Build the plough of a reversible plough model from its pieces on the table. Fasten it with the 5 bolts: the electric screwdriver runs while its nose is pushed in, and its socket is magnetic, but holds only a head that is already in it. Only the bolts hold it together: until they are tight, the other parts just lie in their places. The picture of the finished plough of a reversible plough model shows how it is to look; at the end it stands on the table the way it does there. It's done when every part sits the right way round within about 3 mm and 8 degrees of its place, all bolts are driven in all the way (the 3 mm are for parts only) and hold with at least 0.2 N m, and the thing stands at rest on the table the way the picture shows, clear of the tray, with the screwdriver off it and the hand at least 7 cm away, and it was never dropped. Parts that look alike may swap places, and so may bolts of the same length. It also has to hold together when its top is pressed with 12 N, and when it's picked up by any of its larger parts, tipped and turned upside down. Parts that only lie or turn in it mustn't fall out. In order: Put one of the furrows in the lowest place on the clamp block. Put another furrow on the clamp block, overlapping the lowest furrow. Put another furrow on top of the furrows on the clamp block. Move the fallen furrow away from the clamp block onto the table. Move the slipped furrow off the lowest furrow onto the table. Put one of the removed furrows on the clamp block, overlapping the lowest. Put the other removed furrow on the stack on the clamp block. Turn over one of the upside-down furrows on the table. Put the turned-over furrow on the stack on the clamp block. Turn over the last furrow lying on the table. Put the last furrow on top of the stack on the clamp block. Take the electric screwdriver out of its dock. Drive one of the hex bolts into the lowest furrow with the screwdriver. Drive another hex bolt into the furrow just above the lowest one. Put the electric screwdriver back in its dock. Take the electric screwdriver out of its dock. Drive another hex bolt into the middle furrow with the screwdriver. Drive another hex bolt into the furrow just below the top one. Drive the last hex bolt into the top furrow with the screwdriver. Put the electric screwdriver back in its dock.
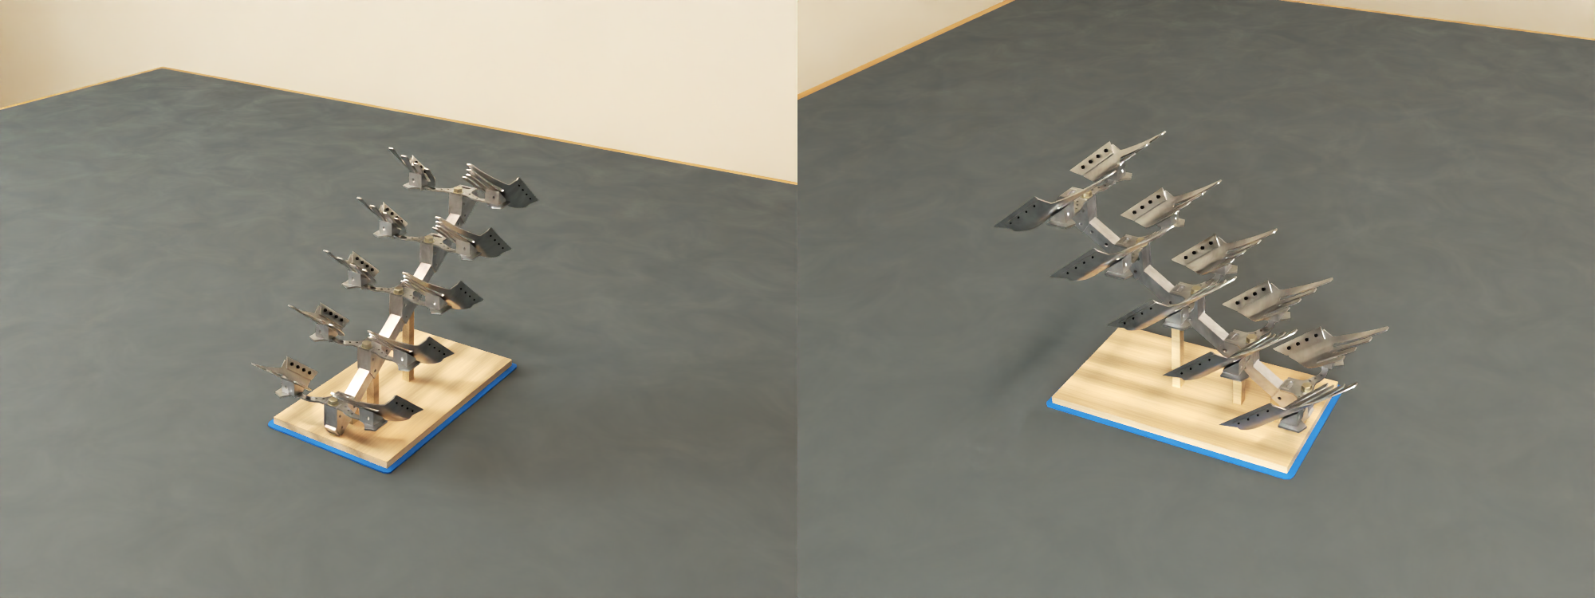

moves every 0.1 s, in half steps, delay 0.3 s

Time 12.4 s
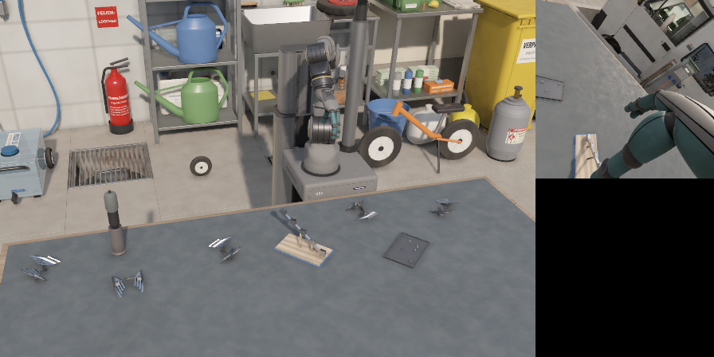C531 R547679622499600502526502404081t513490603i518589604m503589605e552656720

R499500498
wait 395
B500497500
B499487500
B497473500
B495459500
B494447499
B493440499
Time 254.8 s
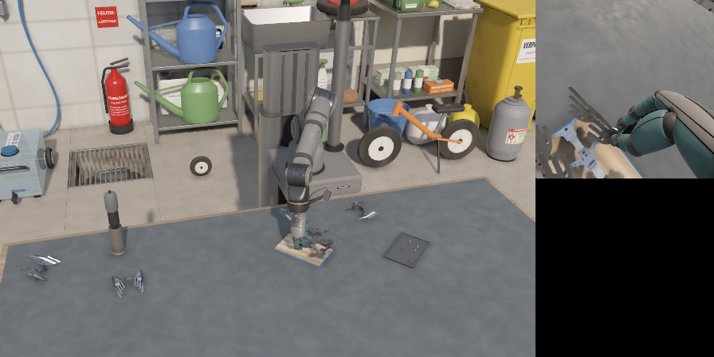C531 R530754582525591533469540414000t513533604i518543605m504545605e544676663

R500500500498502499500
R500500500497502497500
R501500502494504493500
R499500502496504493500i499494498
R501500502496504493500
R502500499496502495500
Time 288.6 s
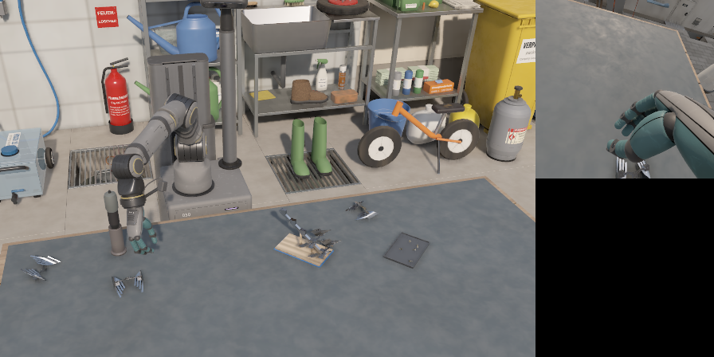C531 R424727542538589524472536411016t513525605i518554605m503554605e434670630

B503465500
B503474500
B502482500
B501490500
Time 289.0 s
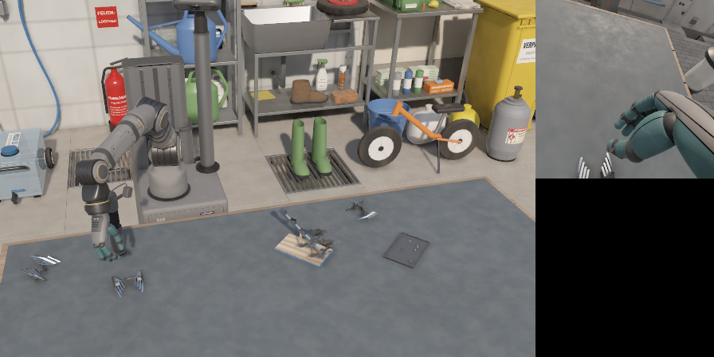C531 R404727535538589524472536411016t513525605i518554605m503554605e415670624

hold
hold
hold
hold
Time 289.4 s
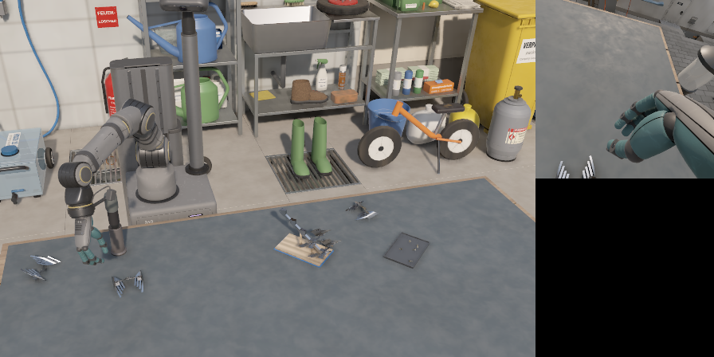C531 R397727532538589524472536411016t513525605i518554605m503554605e407670620

hold
hold
hold
hold
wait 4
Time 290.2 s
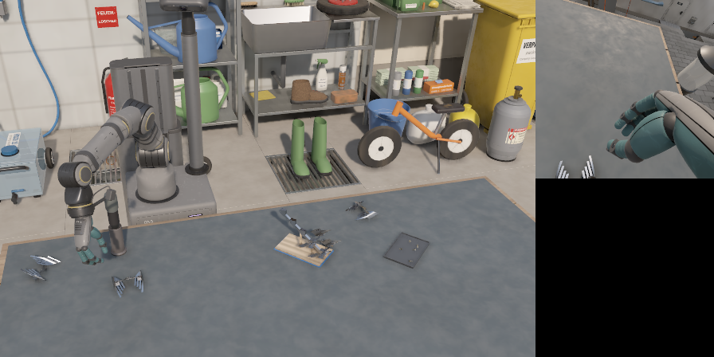C531 R397727532538589524472536411016t513525605i518554605m503554605e407670620

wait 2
R498500501
R488504501
R472508506501498502500
R447520513502498506500
R425530521503496510500
R405542531501494512500
R394548536502494514500
R390552539502494514500
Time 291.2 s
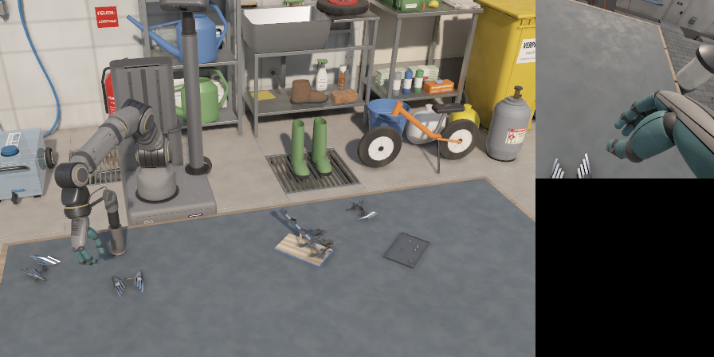C531 R393728532537590525472536411016t513525605i518554605m503554605e406670620

R390554539502492516500
R390554539502492516500
R388556539502492516500
R388556539502492516500
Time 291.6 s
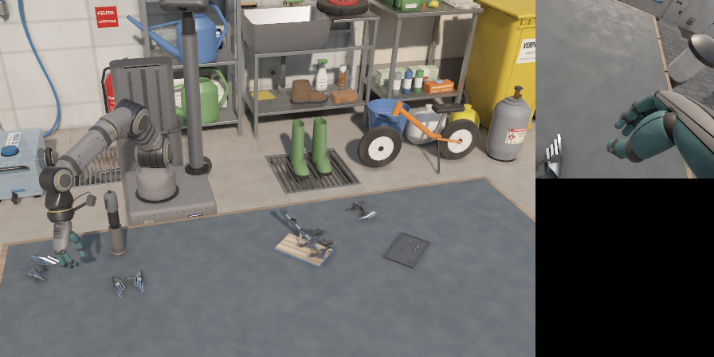C531 R378735538530592527472535410016t513525605i518554605m503554605e402670620

R388556539502494514500
R392556538504494513500
R399552534504494513500
R419542529503494512500
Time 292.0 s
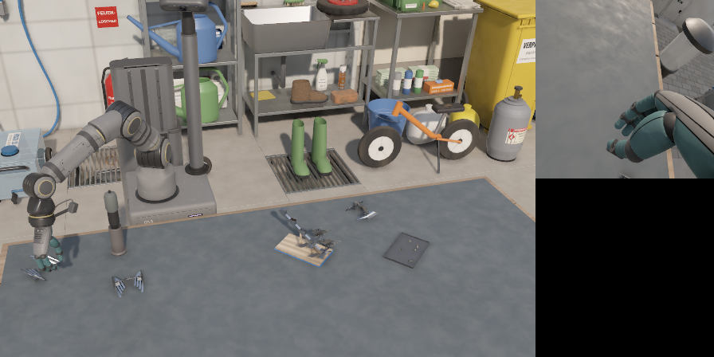C531 R360744544521593529474534410016t513525605i518554605m503554605e396672619

R441528520
R468514511
hold
R494502502501500502500
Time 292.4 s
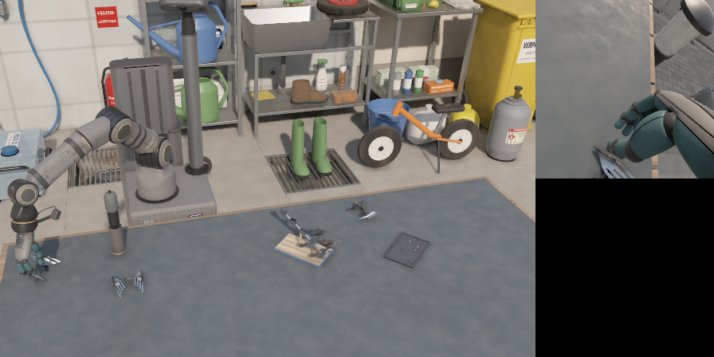C531 R343752550513594531474534409016t513525605i518554605m503554605e390676617

hold
R500500500
hold
hold
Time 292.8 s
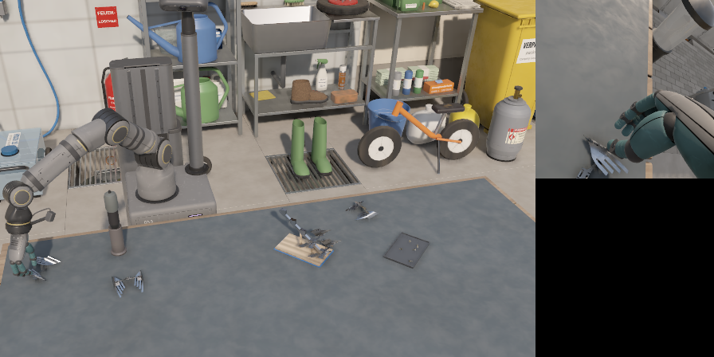C531 R339754551512594532475533409016t513525605i518554605m503554605e388677617

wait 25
R500502500
R501508502
R501518504
R500528506
R500536508
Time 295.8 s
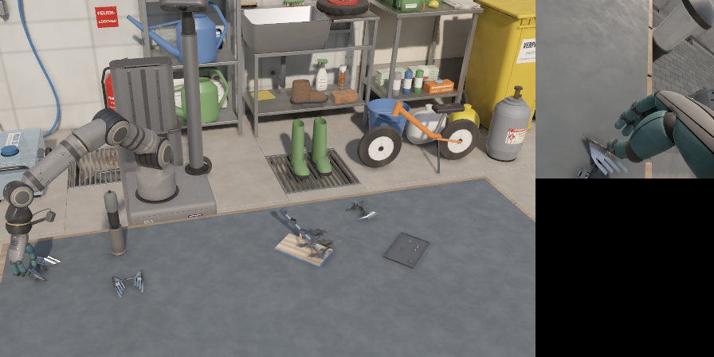C531 R339754551511594532474533409016t513525605i518554605m503554605e388677617

R503540512
R503540512
R505536511
R505528509
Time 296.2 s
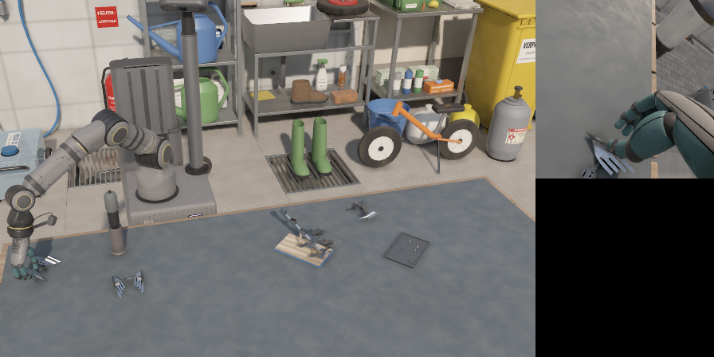C531 R339759552511594532474534409016t513525605i518554605m503554605e388677617

R504520507
R503512503
hold
R500502500
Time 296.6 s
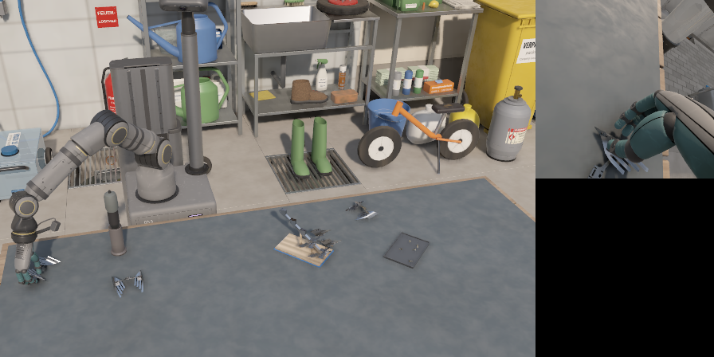C531 R340764554511594532474533409016t513525605i518554605m503554605e387678616

hold
hold
hold
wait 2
Rt500505500i500494500m500495500
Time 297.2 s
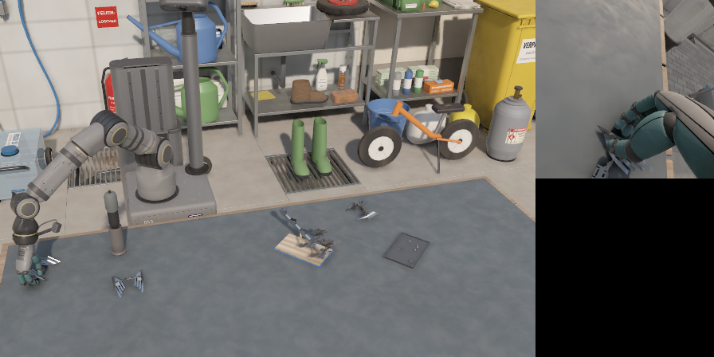C531 R340765554511594532474533409016t513525605i518554605m503554605e387678616

hold
Rt500505500i500494500m500495500
Rt500505500i500494500m500495500
Rt500505500i500494500m500495500
Rt499500500m500495500
Rt500502499i499497499m500500499
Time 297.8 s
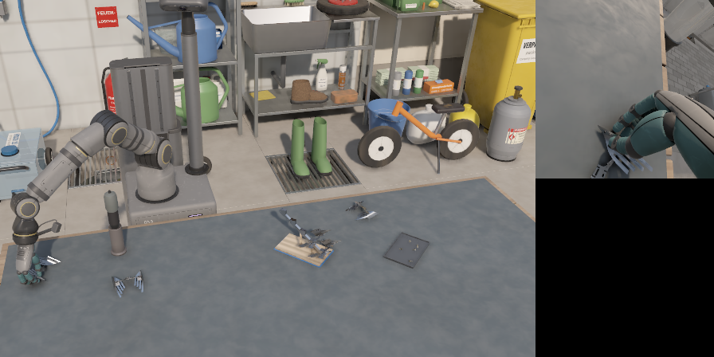C531 R340765554511594532474533409006t513529605i518548606m503549605e387678616

Rt500507498i499495498m500500499
Rt501512496i499494497m500499499
Rt501513496i499493497m500498499
Ri499492497m500497499
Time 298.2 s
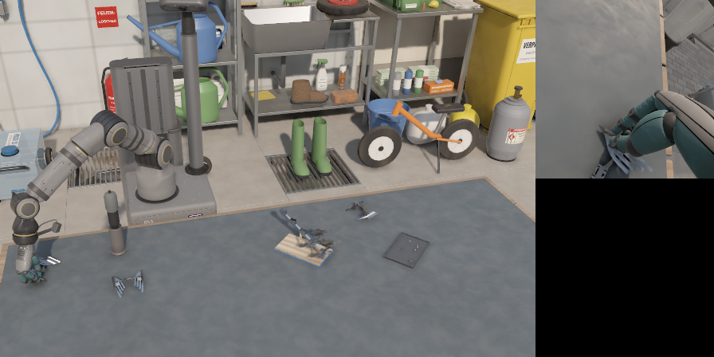C531 R340765554511594532474533409001t513531605i518544606m503545605e387678616

hold
hold
Rt502510496
hold
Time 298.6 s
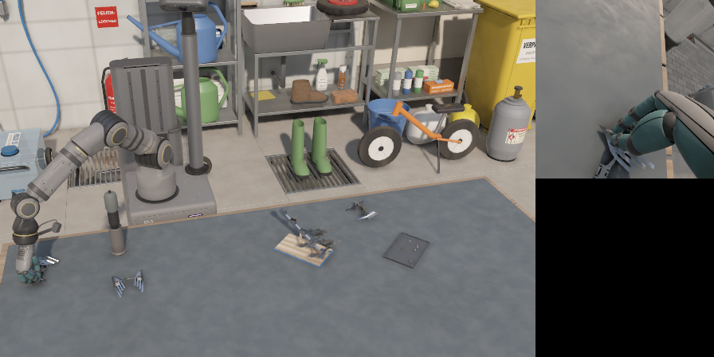C531 R340765554511594532474533409000t513533604i517544606m503545605e387678616

hold
hold
hold
hold
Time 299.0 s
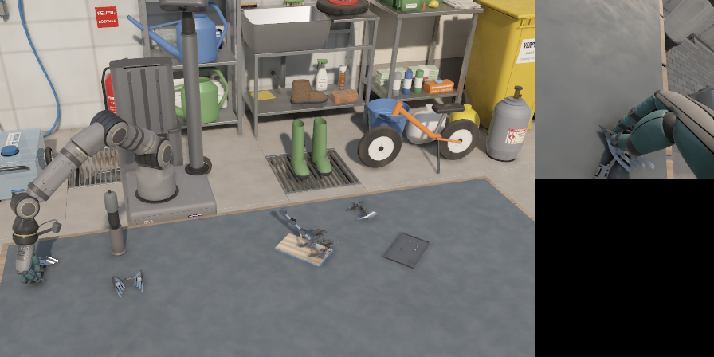C531 R340765554511594532474533409000t513533604i517544606m503545605e387678616

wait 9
Rm500497498
hold
hold
hold
hold
Rt501510497
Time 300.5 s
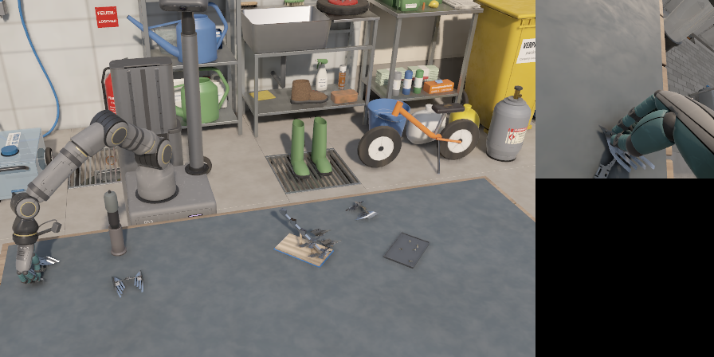C531 R340765554511594532474533409000t513533604i517544606m503544604e387678616

hold
hold
hold
Ri500493497
hold
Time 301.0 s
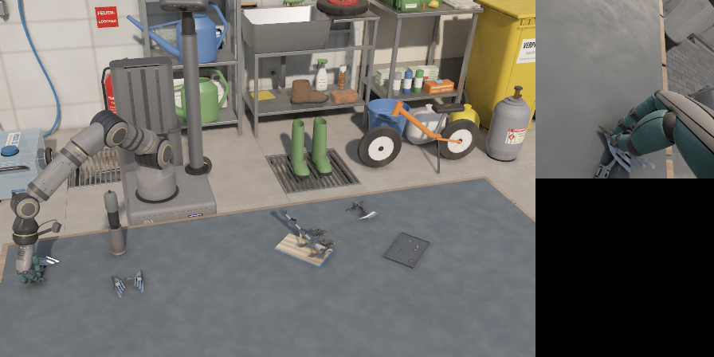C531 R340765554511594532474533409000t512532604i517543606m503544604e387678616

Rt502511496
hold
R500496500m501497499
R500490500
R502476499
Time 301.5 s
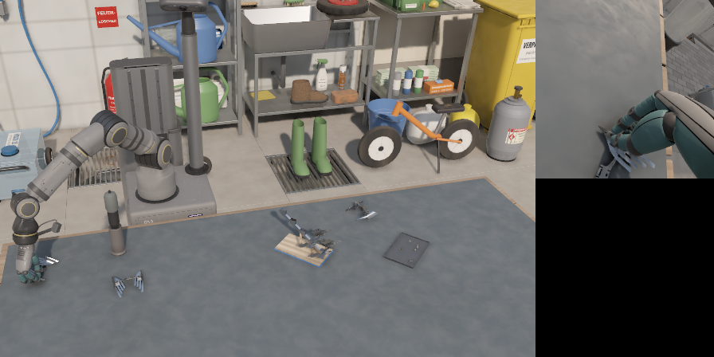C531 R340765554511594532474533409000t512532605i518543605m503544604e387678616

R501460498m500496498
R503438497
R503420497500498500500
R512410492500494500500
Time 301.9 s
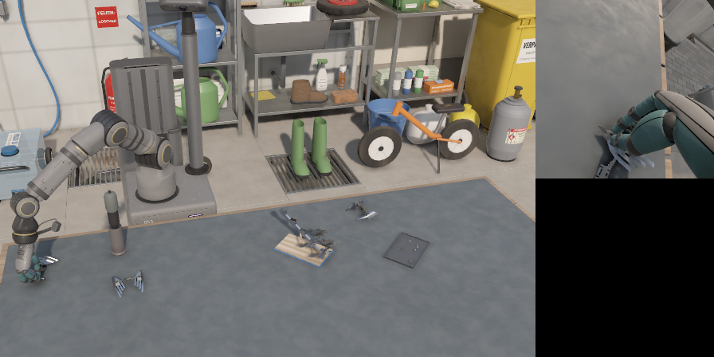C531 R340764554511594532474533409000t513533604i518543605m504545605e387677617

R525412485500490500500
R546426473501480502500
R568446460501472502500
R590464450501464502500
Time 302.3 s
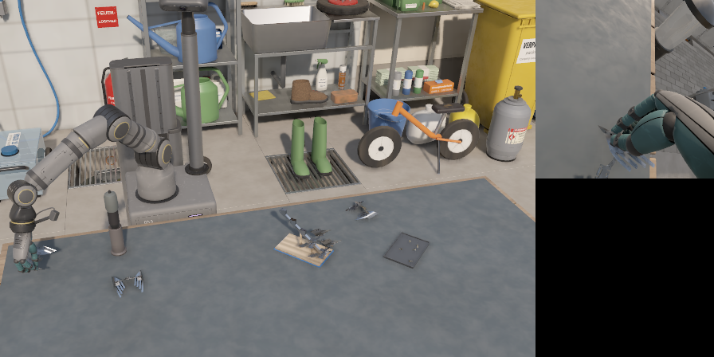C531 R340753554511594532475533409000t513533604i518543605m503545605e389674619

R603478446501458502500
R614484446499456502500
R619486448499454502500
R620486452499454502500
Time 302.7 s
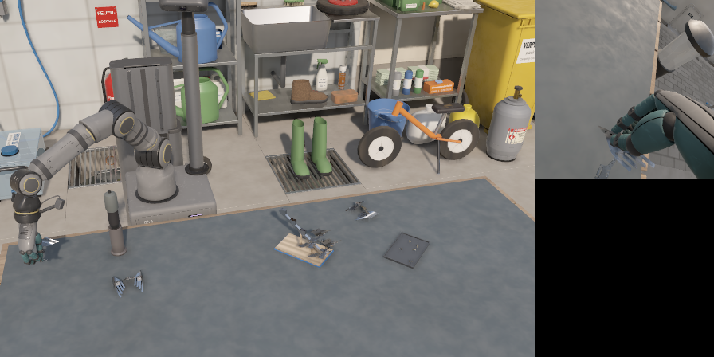C531 R349743549506594533487533407000t513533604i518543605m503545605e393672620

R623488456499454502500
R626488461499454502500e539504489
R628488469499454502500
R629486472499454502500
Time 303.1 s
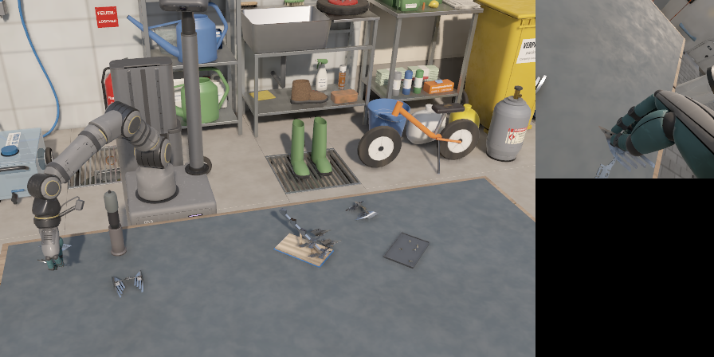C531 R367741540496595532510533406000t513533604i518543605m503545605e397672619

R628488477499454502500
R630488481496454501500
R631486485496454501500
R632486490496456501500i499494498
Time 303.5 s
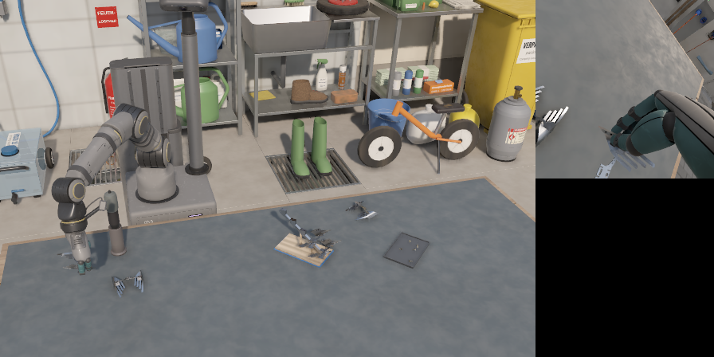C531 R387739534487595529532532411000t513533604i518543605m503545605e403672618

R631488495496456501500
R630492503497456503500
R627492510496454501500i499493497
R627488517496454501500
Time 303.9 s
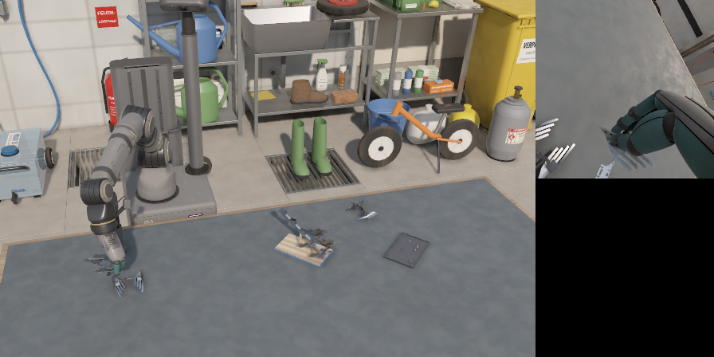C531 R407737531479595523553531421000t513533604i518543606m503545605e408673617

R628486520496454501500t502510496
R627484525496456501500m500496498
R628486529496456501500
R626486534496456501500i499494498
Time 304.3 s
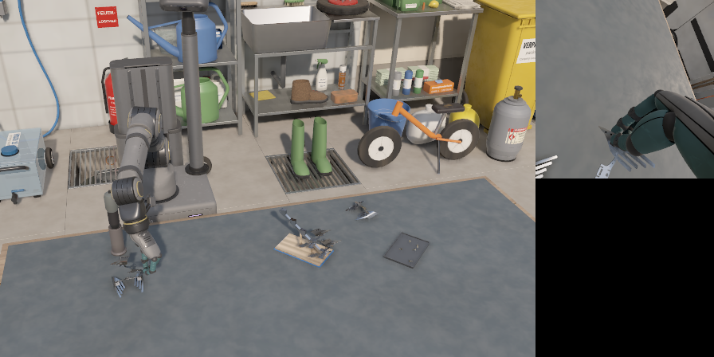C531 R427736532473595515571531436000t513533604i518543605m503545605e414673617

R627488538496454501500m501496498
R626488542496454501500
R624488544496456499500t502510497
R624486549496456499500
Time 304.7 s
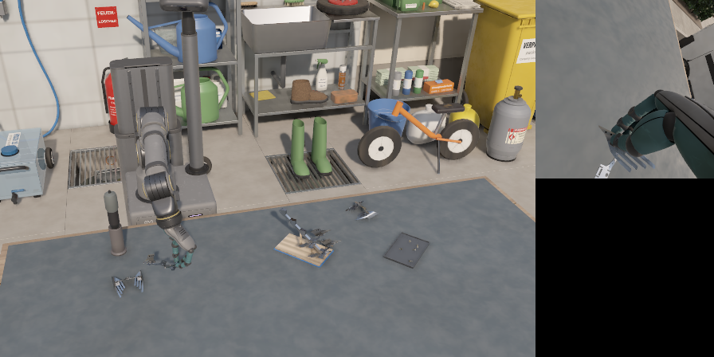C531 R447734536469595506584530454000t513533604i518543605m503544604e419673618

R619488554496456499500
R615486562496456499500
R610486567496456499500
R607486570496456499500
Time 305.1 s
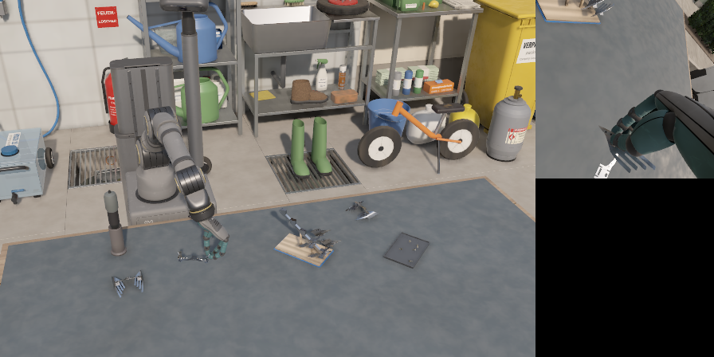C531 R467732542468595496592530476000t513533604i518544606m504544604e425674619

R605486573496456499500
R602488576495456497500
R600488582495456497500
R594490586495456497500
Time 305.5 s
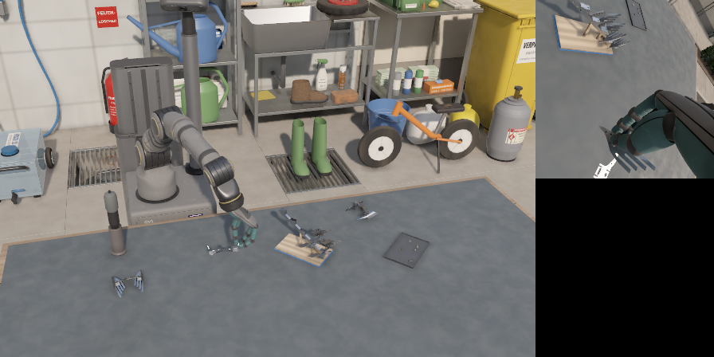C531 R486730552471595486596529498000t513533604i518544606m504544604e430675621

R591488589495456497500
R588486594495456497500
R587486596495456497500
R584486599495456497500
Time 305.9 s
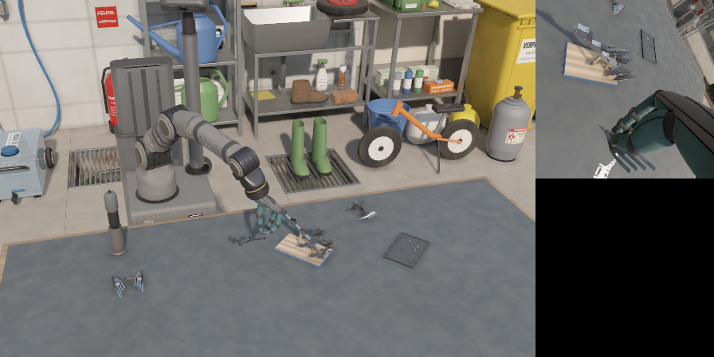C531 R502728564476594477594529520000t513533604i518544606m504544604e435676624

R578488603495456497500
R573490604495456495500e532500533
R568492604495458495500
R559500594496462495500
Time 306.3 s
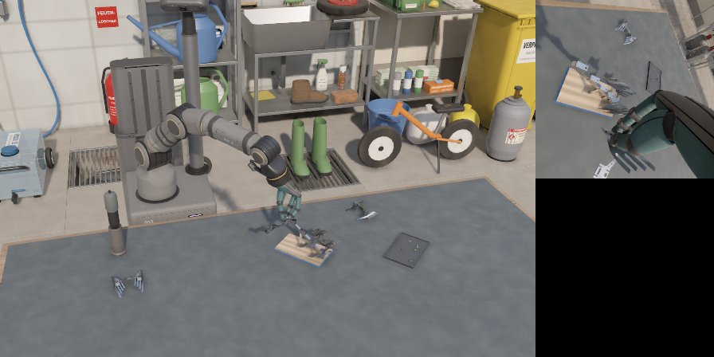C531 R517726579483594469586529541000t513533604i518544606m504544604e440676627

R547512580497468497500
R534534561499476498500
R521554540499484498500
R512570522499490498500
